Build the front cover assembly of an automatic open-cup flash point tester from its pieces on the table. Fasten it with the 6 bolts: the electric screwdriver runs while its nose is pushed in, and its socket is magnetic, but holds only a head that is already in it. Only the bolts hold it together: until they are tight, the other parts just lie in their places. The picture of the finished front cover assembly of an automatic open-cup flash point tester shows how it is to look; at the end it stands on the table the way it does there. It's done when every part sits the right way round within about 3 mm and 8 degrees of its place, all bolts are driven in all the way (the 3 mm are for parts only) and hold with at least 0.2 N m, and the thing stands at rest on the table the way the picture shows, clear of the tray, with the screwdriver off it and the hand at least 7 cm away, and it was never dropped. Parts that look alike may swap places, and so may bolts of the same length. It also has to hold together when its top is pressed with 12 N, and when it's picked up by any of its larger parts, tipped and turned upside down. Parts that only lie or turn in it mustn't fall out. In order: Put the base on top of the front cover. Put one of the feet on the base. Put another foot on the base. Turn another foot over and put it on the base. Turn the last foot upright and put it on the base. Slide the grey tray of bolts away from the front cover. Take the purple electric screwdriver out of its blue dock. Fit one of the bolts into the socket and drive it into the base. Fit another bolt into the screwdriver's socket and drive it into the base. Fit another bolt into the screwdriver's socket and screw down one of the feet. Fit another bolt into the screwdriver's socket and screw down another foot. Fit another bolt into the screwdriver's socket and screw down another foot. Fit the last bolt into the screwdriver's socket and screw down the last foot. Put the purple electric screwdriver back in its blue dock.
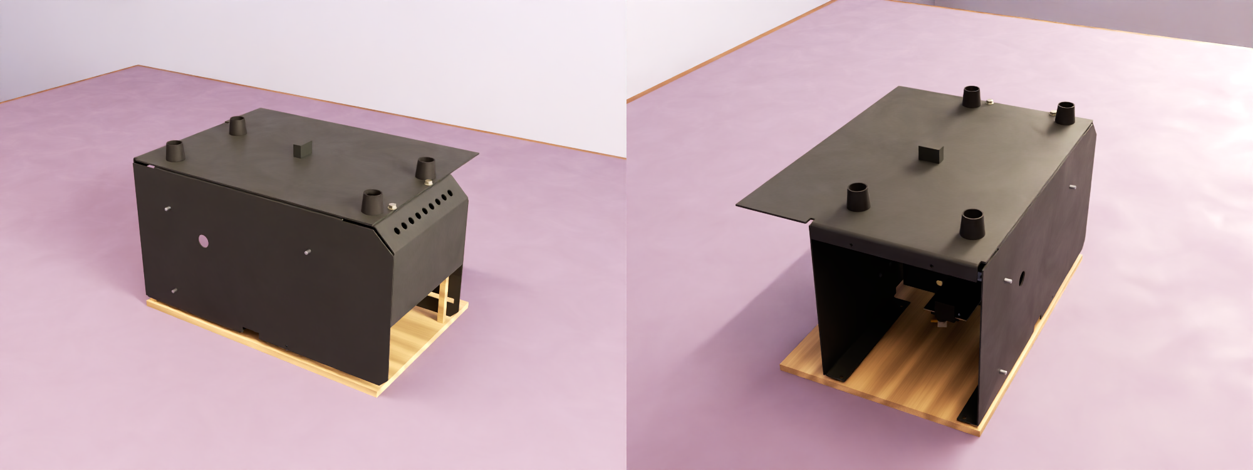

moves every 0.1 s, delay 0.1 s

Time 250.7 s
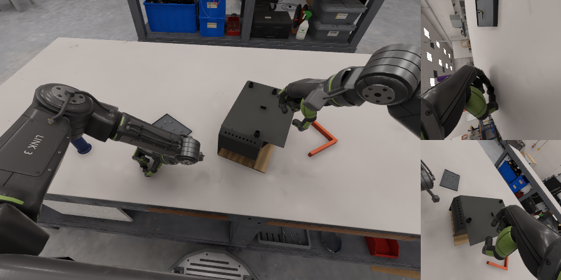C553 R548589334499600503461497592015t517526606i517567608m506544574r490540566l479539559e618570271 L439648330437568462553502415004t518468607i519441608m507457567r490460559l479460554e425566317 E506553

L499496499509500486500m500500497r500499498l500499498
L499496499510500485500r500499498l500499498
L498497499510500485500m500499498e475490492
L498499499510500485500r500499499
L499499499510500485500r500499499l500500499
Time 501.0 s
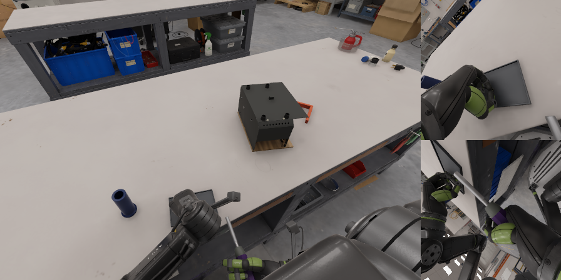C546 R506637273409460485458589518000t535564603i520539567m506537567r491532564l477534564e614583282 L483651317498600502551503414000t518461604i519445605m506456566r491460559l479460553e441624244 E474546

Rl501507482 Lt500497500m500500497
Ri501507490l500507480 L499502499t500497500i500503500m500499498l500499499
Rl500507482 Lr499499499l500499499
Rl500506480 L499503499t500497499i500503499m500499499
Rl500507482 Li501504499r499499499l500499499
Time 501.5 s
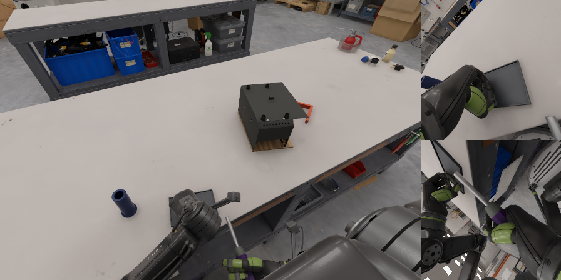C546 R506637273409460485458589518000t535564603i520539566m506537567r491532564l477534564e614583282 L483651317498600503551503414000t518460604i519446606m506456563r490458557l479459551e441624244 E474546

Rl500507480 Lr500498499
Rl501507482
Rl500507480 Lr500499500
Rl500507482
Rr498510487l500506480
Rl500507482
Rl500507480
Rm499509490l500507482 Le536512471
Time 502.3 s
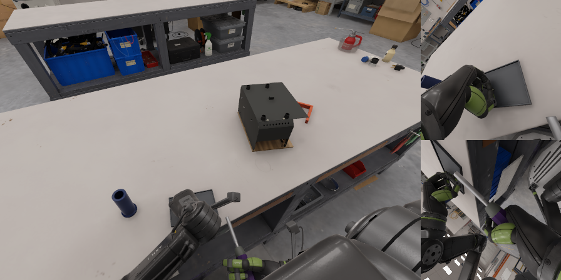C546 R506637273409460485458589518000t535564603i520539566m506537567r491532564l477534564e614583282 L483651317498600503551504414000t518460604i520446606m506455563r490457556l478458551e441624244 E474546

Rl500507480 L499502499
Rl501507482 L499498497t501499500i500502499
R499499500l500507480 L499493499m500500502r500501501l500500501e496498506
Rl500507482 L499489500t501498500i500502499l500501502
Ri501508491l500506480 L498487501t500497499m500500501l500500501e494496510
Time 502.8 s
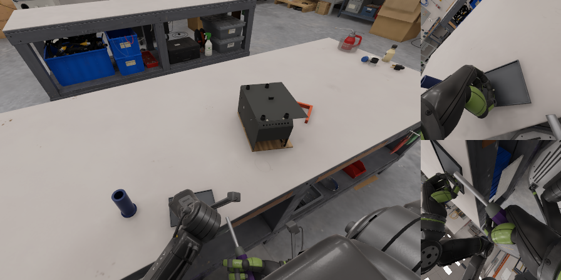C546 R506637273409460485458589518000t535564603i520539566m505537567r491532564l477534564e613583282 L483649316498600503551503414000t518460605i519447606m506455564r490457556l478458551e448626238 E474546

Rl500507482 L499490500
Rr499511487l500507480
Rl501507482 Li500503499
Rl500507480
Rl500507482
